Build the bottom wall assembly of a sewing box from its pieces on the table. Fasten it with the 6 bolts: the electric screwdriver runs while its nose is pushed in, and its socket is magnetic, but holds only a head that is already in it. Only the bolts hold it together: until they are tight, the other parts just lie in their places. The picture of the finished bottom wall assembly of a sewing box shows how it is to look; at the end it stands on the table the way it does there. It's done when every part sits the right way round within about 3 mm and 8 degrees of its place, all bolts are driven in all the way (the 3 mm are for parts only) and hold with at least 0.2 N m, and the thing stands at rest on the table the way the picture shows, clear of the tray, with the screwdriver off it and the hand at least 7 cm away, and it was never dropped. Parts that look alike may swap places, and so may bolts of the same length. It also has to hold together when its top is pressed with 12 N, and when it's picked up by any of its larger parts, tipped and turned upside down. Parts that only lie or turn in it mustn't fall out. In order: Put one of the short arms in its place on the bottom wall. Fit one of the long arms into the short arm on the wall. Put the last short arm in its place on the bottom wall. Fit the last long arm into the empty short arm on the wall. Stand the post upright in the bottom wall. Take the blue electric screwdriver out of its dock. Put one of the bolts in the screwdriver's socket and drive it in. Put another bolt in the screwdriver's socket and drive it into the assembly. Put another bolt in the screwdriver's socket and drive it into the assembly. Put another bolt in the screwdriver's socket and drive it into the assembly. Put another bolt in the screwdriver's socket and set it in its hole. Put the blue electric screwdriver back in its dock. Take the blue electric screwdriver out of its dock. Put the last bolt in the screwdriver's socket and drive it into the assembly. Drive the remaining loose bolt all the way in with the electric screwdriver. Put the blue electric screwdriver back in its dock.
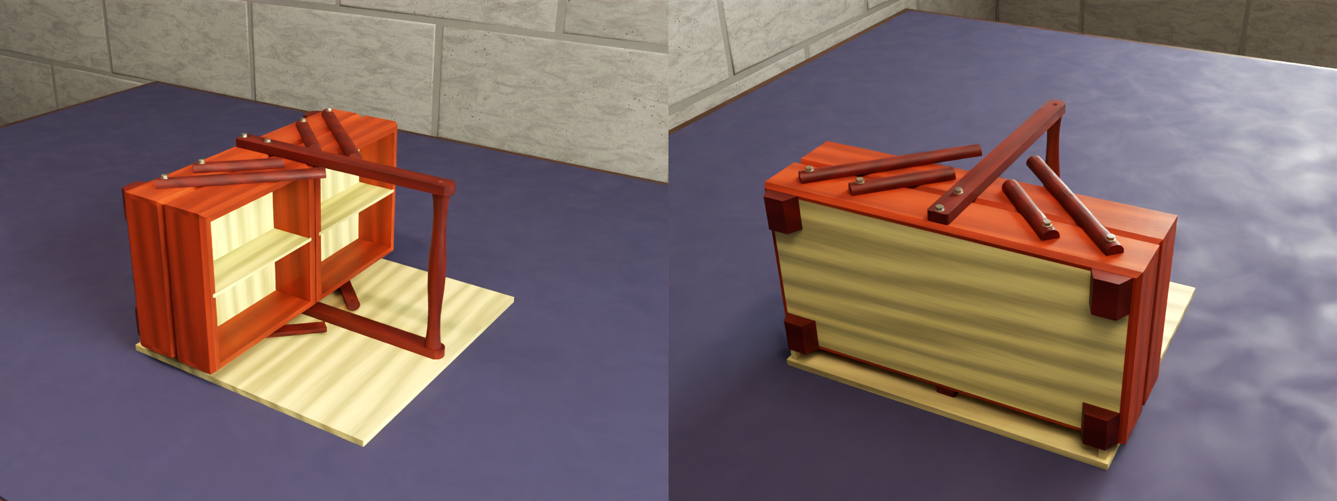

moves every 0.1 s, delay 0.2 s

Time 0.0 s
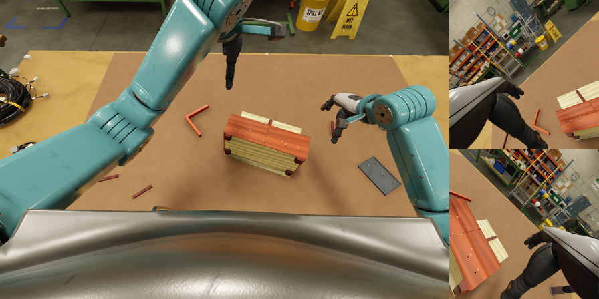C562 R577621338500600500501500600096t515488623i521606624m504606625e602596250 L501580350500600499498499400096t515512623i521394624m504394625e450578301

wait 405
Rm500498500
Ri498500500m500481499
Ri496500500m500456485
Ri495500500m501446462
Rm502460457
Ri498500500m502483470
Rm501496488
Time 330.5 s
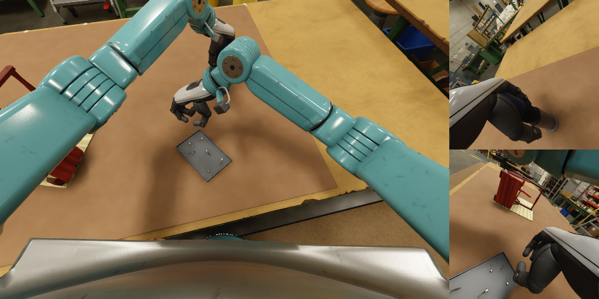C562 R476610329493598480407500536005t518532607i518561608m507543574e562580295 L496602384495600498437495422041t515492625i524436626m506437626e443560307

Lt501482498i499509497m500509496
Lt501488498i499509497m500510496
Lt500489498i498514496m499515495
hold
L498503499
hold
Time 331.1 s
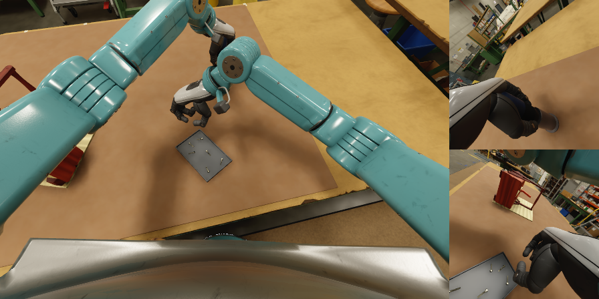C562 R476610329493598480407500536005t518532607i518561608m507543574e562580295 L496603384495600498437495422026t515480624i524438625m506439626e443560307

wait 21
L497496499
L497487499
L498475499
L499465499i498512496
L500462500t500488498
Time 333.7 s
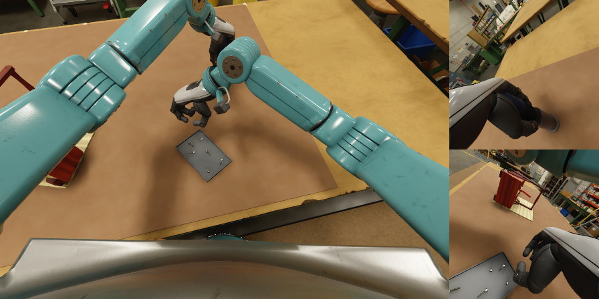C562 R476610329493598480407500536005t518532607i518561608m507543574e562580294 L496601384494600498437495422026t516480624i524439625m506440626e443559307

L500463499
L501461499
L500460499
L500466499499500501500
L500476499t500486498i498510497
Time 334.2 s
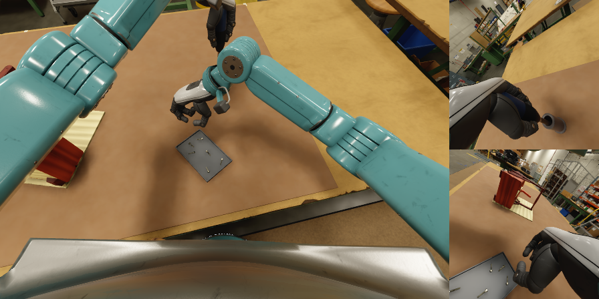C562 R476610329493598480407500536005t518532607i518561608m507543574e562580295 L496583384495600498437495422026t516481624i524440625m506440626e443551309

L500487500
hold
hold
hold
hold
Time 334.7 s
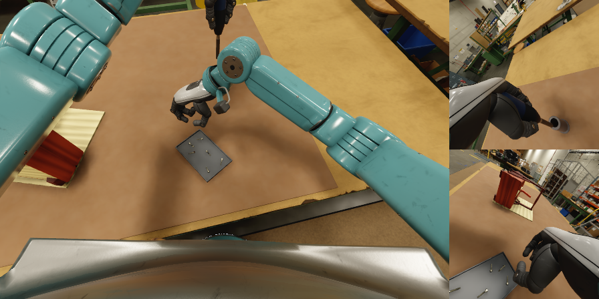C562 R476610329493598480407500536005t518532607i518561608m507543574e562580295 L495572384494600498437494423026t515482624i524440626m506441626e444545310

hold
hold
hold
hold
hold
hold
hold
hold
hold
hold
hold
hold
hold
hold
hold
hold
Lt499486498
hold
Lt500486498
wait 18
Lm500512494
hold
hold
hold
hold
hold
Lt501486498
hold
hold
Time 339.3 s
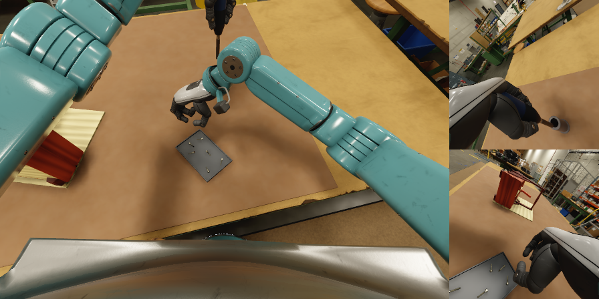C562 R476610329493598480407500536005t518532607i518561608m507543574e562580295 L495572384494600498437494423026t515482624i524441626m507441626e444545310

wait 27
Lm498512493
hold
hold
hold
hold
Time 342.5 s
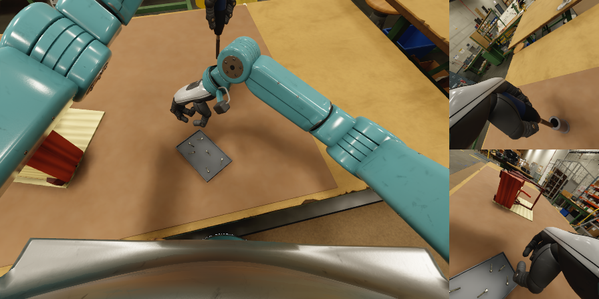C562 R476610329493598480407500536005t518532607i518561608m507543574e562580295 L495572384494600498437494423026t515482624i524441625m505442626e444545310

hold
hold
hold
hold
Lt500486498
hold
hold
hold
hold
hold
hold
hold
Lt500486498i498510496
hold
hold
hold
hold
Lt500486498
hold
hold
hold
hold
hold
hold
hold
hold
Lt499486498
hold
hold
Lt500486498
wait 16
L500494500
L500486500
L500475500
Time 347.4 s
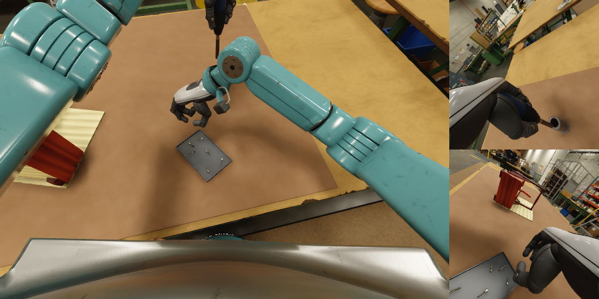C562 R476610329493598480407500536005t518532607i518561608m507543574e562580295 L495572384494600498437494423026t514482624i524441625m505442626e444545310

L501465500
L501461499
L500461499i498510496
L499467500e503471499
L499476501
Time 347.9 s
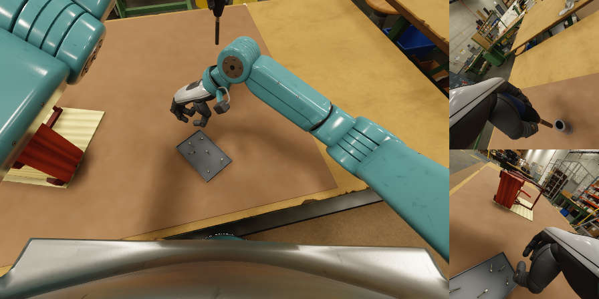C562 R476610329493598480407500536005t518532607i518561608m507543574e562580295 L496559384494600498437494423026t514482624i524441625m505442626e447536311

L498486501m501511494e500485498
hold
L500498500
hold
hold
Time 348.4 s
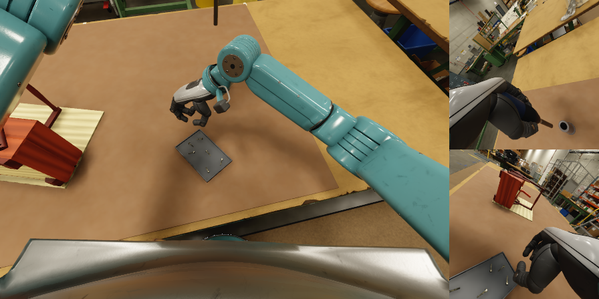C562 R476609329493598480407500536005t518532607i518561608m507543574e562579295 L495548383494600498437494423026t514482624i523441625m506441626e448525310

hold
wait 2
Lt501486498
B499501500
B493506502
Lt500486498 B484514505
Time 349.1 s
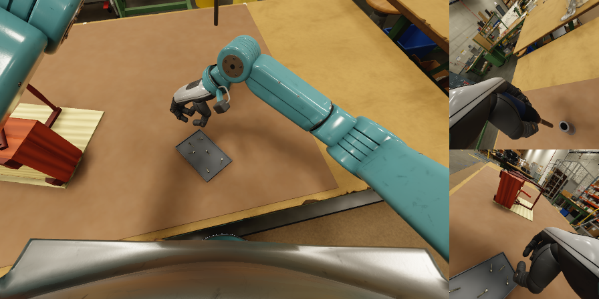C562 R476609329493598480407500536005t518532607i518561608m507543574e562579295 L495548384494600498437494423026t515482624i523441625m507441626e448525310

B475523509
B467530511
B460535513
B456539514
B454541515
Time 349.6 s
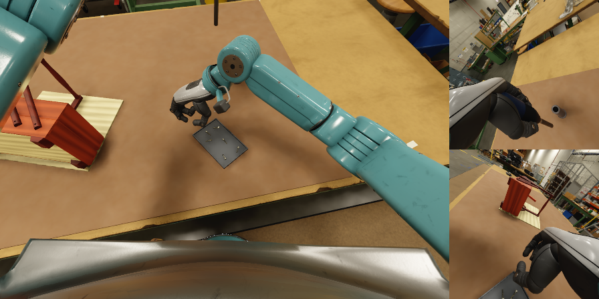C562 R476609329493598480407500536005t518532607i518561608m507543574e562579294 L495548384494600497437494423026t515482624i523441625m507441626e448525310

B453542515
B455540515
B459537514
L501499500 B464532512
L501499500500500500500 B471526509
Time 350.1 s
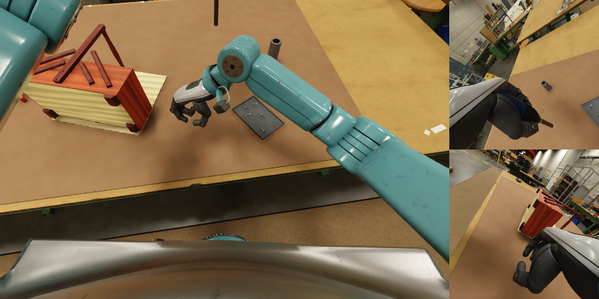C562 R476609329493598480407500536005t518532607i518561608m507543574e562579295 L495548384494600498437494423026t515482624i523441625m507441626e449525310

L501499500 B479518507
B488510504
hold
hold
hold
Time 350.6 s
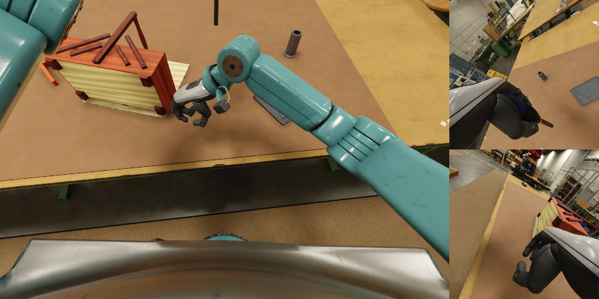C562 R476609329493598480407500536005t518532607i518561608m507543574e562579295 L495548384494600498437495423026t515482624i523441625m507441626e448525311

hold
hold
hold
hold
Lt501486498
hold
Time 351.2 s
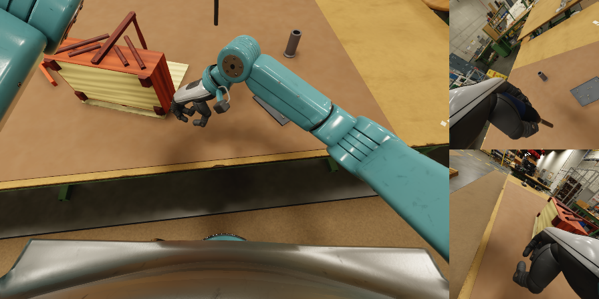C562 R476609329493598480407500536005t518532607i518561608m507543574e562579295 L495548384494600498437494423026t515482624i523441625m507441626e448525310

hold
Lt500486498
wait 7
Lm499512494
R502500501500502500500 L500499499500501500500
R505501503500506500500 L500499498500502499500
R510502506500510500500 L501499496501504499500
R514503510500515500500 L501499495501506498500
R516503512500518501500 L501499494501508498500
R518503512499519501500 L500499494501508498500
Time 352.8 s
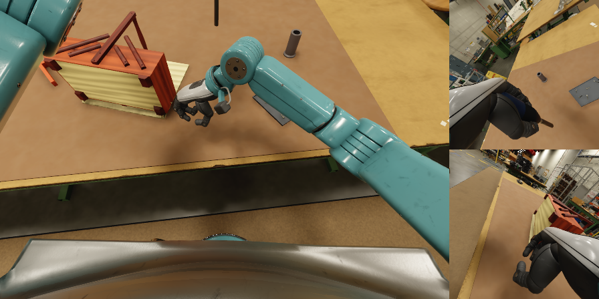C562 R478609330491598481410500543005t518532607i518561608m507543574e564580294 L495548383495600499435496424026t515482624i523441625m507441626e447526310

R519503512499519500500 L501499493501508498500
R520504513500519500500 L501499493501509498500
R522504515500520500500 L502499492501509498500
R525503517500520500500 L504499491500509499500
R527502518500519500500 L505499490500510499500
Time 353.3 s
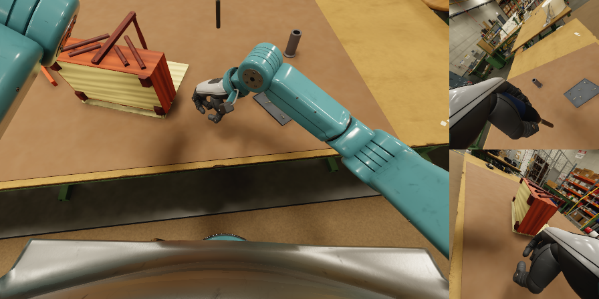C562 R487611337484597484429500571005t518532607i518561608m507543574e571584290 L496548380499600501424500435026t515482624i523441625m507441626e442530311

R529502520500519500500 L506499489500511499500
R531503520500520500500 L505499489500510500500
R531503521500520501500 L506499488499510500500
R531503521500519501500 L506499488500511500500
R530503521500519500500 L506499488500511500500
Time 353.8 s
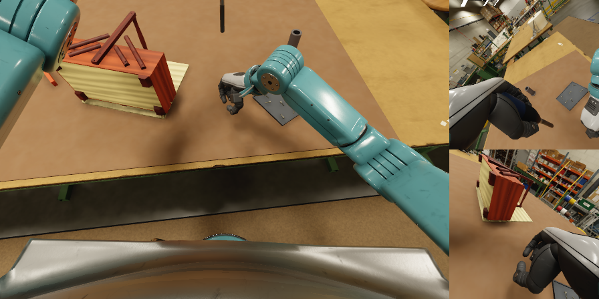C562 R503613348478597491462500593005t518532607i518561608m507543574e578586286 L499548374501600502413502451026t515482624i523441625m507442626e441533311

R531503521500520500500 L505499489500510500500
R531503521500520500500 L506499488499510500500
R531504520500519500500 L507500489499510500500
R529504520500519500500 L507501489500511500500
R529506519500520500500 L505504490500511500500
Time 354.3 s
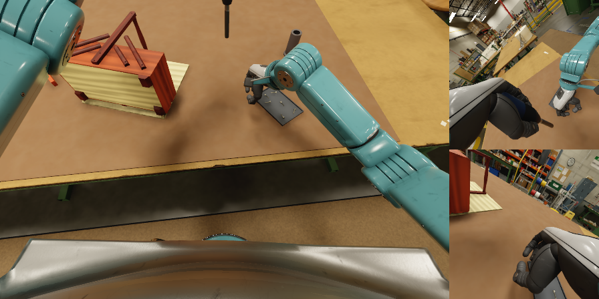C562 R519614360475597499497501600005t518532607i518561608m507543574e581587284 L502548368501600502405502469026t515482624i523441625m507442626e442534311

R528508519501520500500 L504507490500511500500
R527510518501519500500e499499501 L504511491500510501500i499509497m498512493
R525511517501518500500 L504514492500510500500
R521510514501516500500 L503514494500509500500
R514509510500512500500 L502511496500507500500m500512494
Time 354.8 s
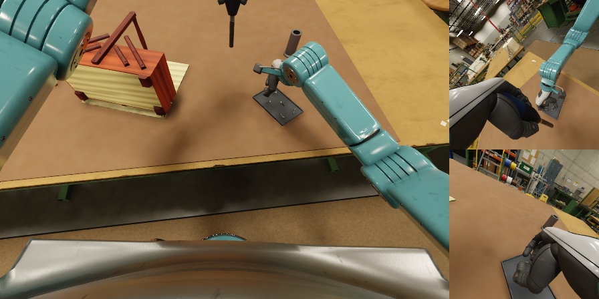C562 R534618370476597508532500595005t518532607i518561608m507543574e580587285 L505552363501600502401501488026t515482624i524441625m506442625e443537311

R508505506500507500500 L502506497
hold
hold
hold
L500499500500501500500
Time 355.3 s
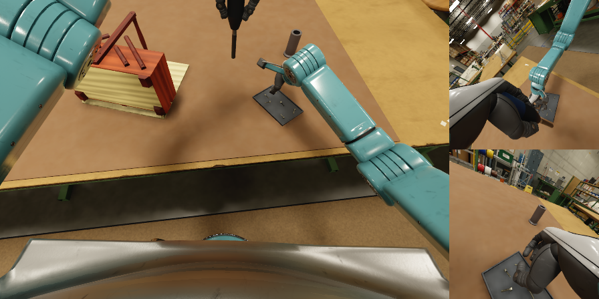C562 R540621374477597511546500589005t518532607i518561608m507543574e578587285 L506556361502600502400502496026t515482624i524441625m506442626e444539311

R500500500
hold
hold
R500500500
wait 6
Lt501486498
hold
hold
hold
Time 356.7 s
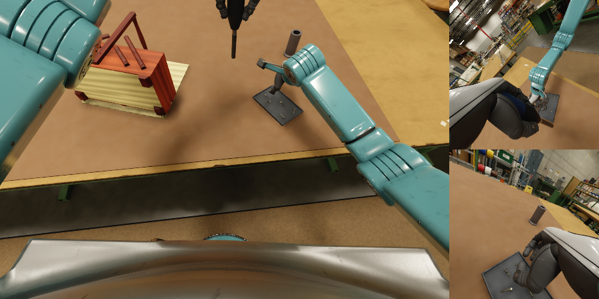C562 R540621374477597512546500589005t518532607i518561608m507543574e578587285 L506556361502600502400502497026t516482624i524441625m506442626e444539311

hold
Lt500486498
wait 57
R499501499
R495505496500499500500
R491510493500498500500
R489514491500498500500
R490515492501498500500
R493514495
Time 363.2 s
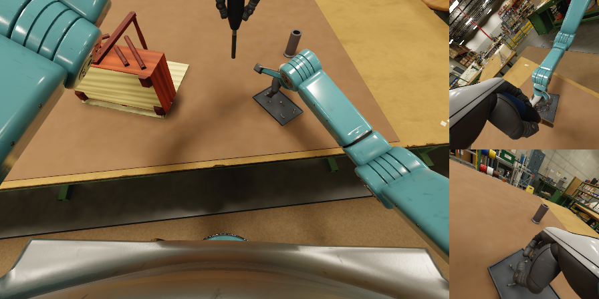C562 R537625372477597511544500590005t518532607i518561608m507543574e577589283 L506556361502600502400502497026t515482624i524441625m506442626e444539311

R497511498
R499507500
hold
hold
hold
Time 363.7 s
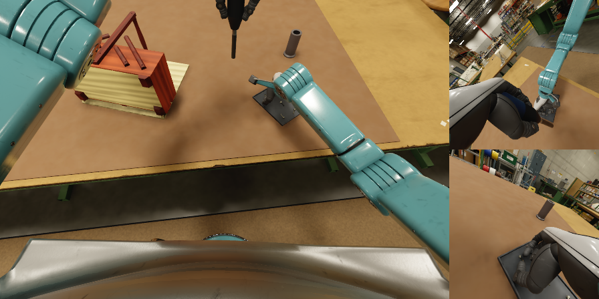C562 R535630371477597511543500590005t518532607i518561608m507543574e576591282 L506556361502600502400502497026t515482624i524441625m506442626e444539311

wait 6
R500502499
R500504499
R500505500
R500505500
hold
hold
Rt499499501i499501500
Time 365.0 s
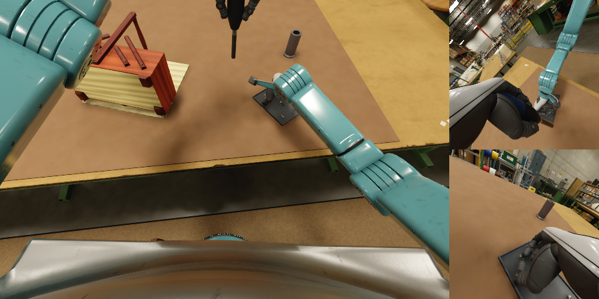C562 R535630371477596512543499590005t518533606i518561608m507543574e576591282 L506556362502600502400502497026t515482624i524441625m506442626e444539311

hold
R501505500
Ri499501501
Rt499499502
hold
Re488510493
hold
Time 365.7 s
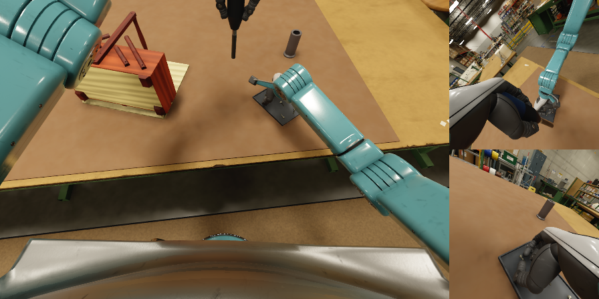C562 R535630371476596512543499590005t518532606i518561608m507543574e576591282 L506556362502600502400502497026t515482624i524441625m506442626e444539311

hold
Rt499500501i500499500
Li498510496
R501506499499500500500t500503499i500497499m500500499
Rt501506498i501494498m500500497
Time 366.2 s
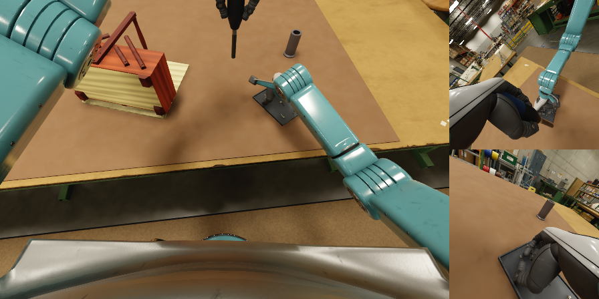C562 R535630371476596512543499590005t518532606i518562608m507543574e573593280 L506556361502600502400502497026t515482624i524441625m506442626e444539311

Rt501507497i501494497
Ri501495498m500500497
Rt500503499m500500497
Rt499502500i500498500m500500497
Rt499502500i500498500m500500497
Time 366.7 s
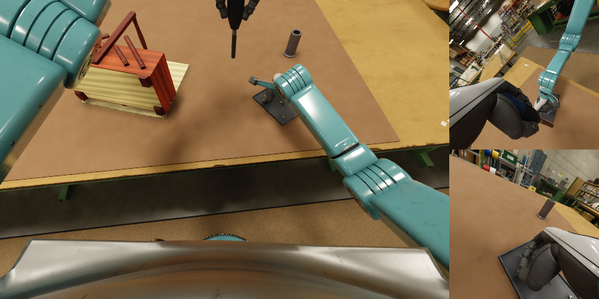C562 R535631371476596511543500590000t519540603i519555604m507543570e573593280 L506556361502600502400502497026t515482624i524441625m506442626e444539311

Rm500500497
Rt500503500i500497500m500500497
Rm500500497
R500503499
Rt500504499i501496499m500501498
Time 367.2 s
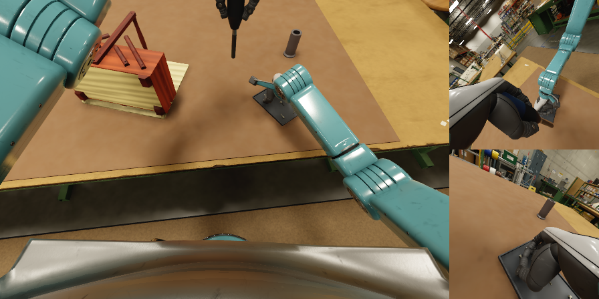C562 R535631371476596511543500590000t519541604i519554605m507543565e573593280 L506556361502600502400502497026t515482624i524441625m506442626e444539311

hold
Rm500501499
R500501499
R500499499
R500495500t500505498i500495498
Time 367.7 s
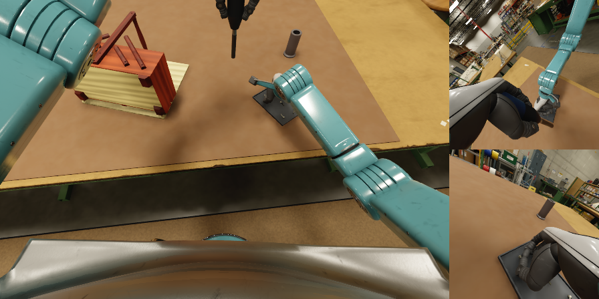C562 R535631371476596511543500590000t519541604i520554606m507545563e573593280 L506556361502600502400502497026t515482624i524441625m506442626e444539311

R501491500
R501489500 Lt499486498
R500490500i501495497
R500491500 Lt500486498
R500493500 Li498509497
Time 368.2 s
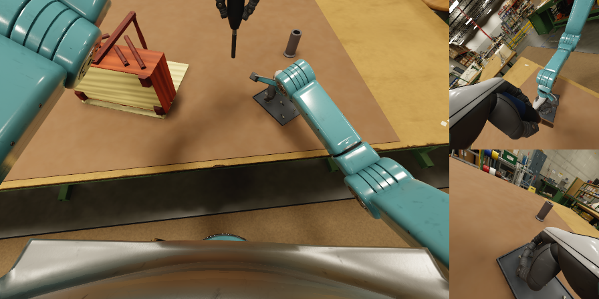C562 R535627370476597511543500590000t518541605i519554607m507545563e573592281 L506556361502600502400502497026t515482624i524441625m506442626e444539311

hold
hold
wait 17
R498496499501499502500
R496491498502497505500t501505497
R493484498503495509500
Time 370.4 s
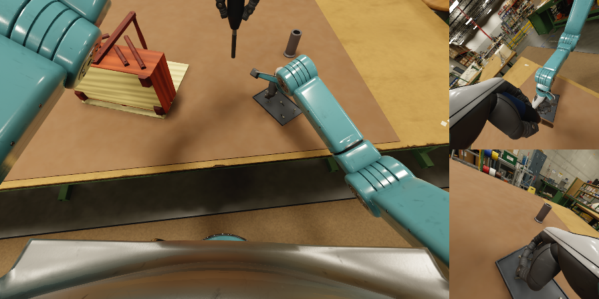C562 R535625370476596511543500590000t518541605i519554607m507545563e574592281 L506556361502600502400502497026t515482624i524441625m506442626e444539311

R490478497504493513500 Lt501486498
R489475497506491515500
R489475496506491516500
R488477496505491516500
R488480496504492516500
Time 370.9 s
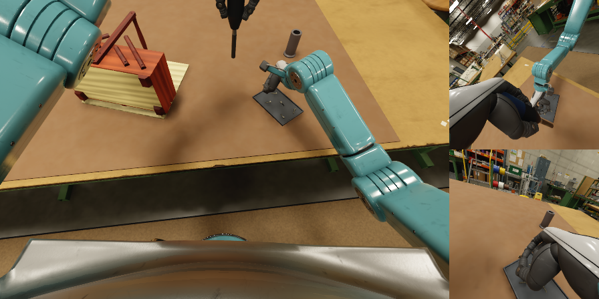C562 R530614369456589514532501595000t518541605i519554607m507545563e578593277 L506556361502600502400502497026t515482624i524441625m506442626e444539311

R487485496504492517500
R487489496503492517500
R487491496502493517500
R487494496502493517500
R486495496502493518500
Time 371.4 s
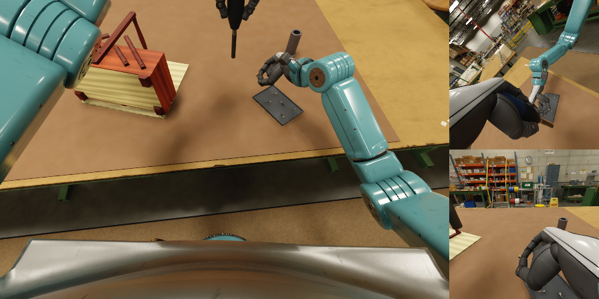C562 R522606367432573512518501598000t518541605i519554607m507545563e580595275 L506556361502600502400502497026t515482624i524441625m506442626e444539311

R485495497502493518500
R486495497502493518500
R486495496502493517500
R487496496501494517500
R487497497501495518500 Lt500486498
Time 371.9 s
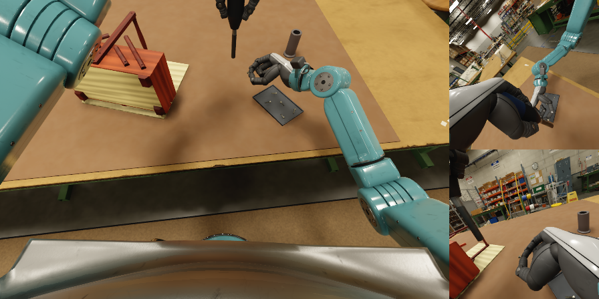C562 R514601365412547503505502600000t518541605i519554607m507545563e579597272 L506556361502600502400502497026t515482624i524441625m506442626e444539311

R487498497500496519500
R488500496500496519500e487504499
R488501496499496519500e488502500
R488500497499497518500
R488500497499497518500
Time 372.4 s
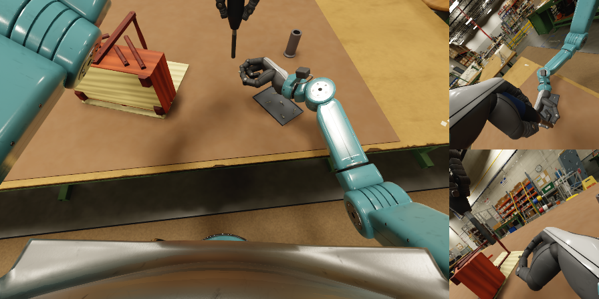C562 R507599363401516495495500600000t519541605i519554607m507545563e573599271 L506556361502600502400502497026t515482624i524441625m506442626e444539311

R488500497499497517500 L499501500
R491500498499498512500 L499506499
R495499499500498506500 L499512499
R498499499500499503500 L499517499
L499518499
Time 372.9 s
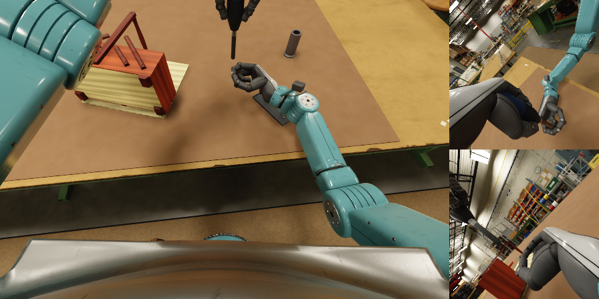C562 R501598361401487490490500599000t519541605i519554607m507545563e563600271 L506557361502600502400502497026t515482624i524441625m506442626e444540311

L499512499
R500500500
hold
hold
hold
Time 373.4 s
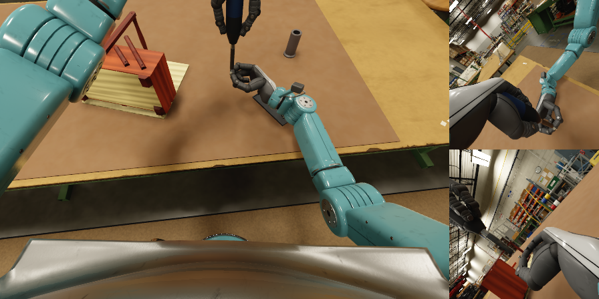C562 R501598361402484489489500599000t519541605i519554607m507545563e561600272 L505564361502600502400502497026t515482624i524441625m506442626e442545310

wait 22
L500501501
L499505502
L499507502
L499507502
hold
L500501500
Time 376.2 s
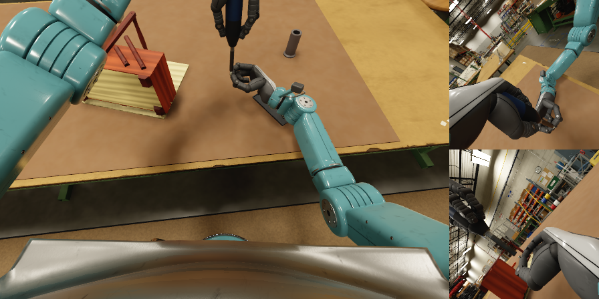C562 R501598361402484489489500599000t519541605i519554607m507545563e561600272 L505567362502600502400502497026t515482624i524441625m506442626e442546310

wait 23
L500500500
L500501501
hold
hold
L499499499
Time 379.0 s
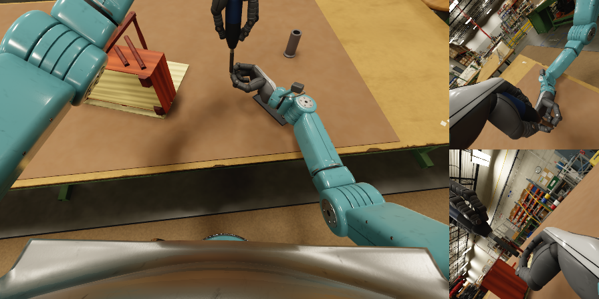C562 R501598361402484489489500599000t519541605i519554607m507545563e561600272 L505568362502600502400502497026t515482624i524441625m506442626e442547310

L498500498
L499500498
L501500498
hold
L502500499
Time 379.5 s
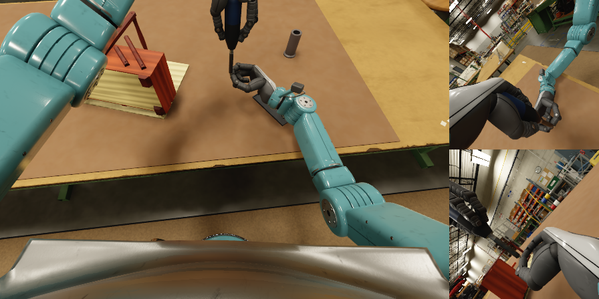C562 R501598361402484489489500599000t519541605i519554606m507545563e561600272 L505568362502600502400502497026t515482624i524441625m506442626e442548310

L501500501
hold
L500500501
L499499501
L499499500
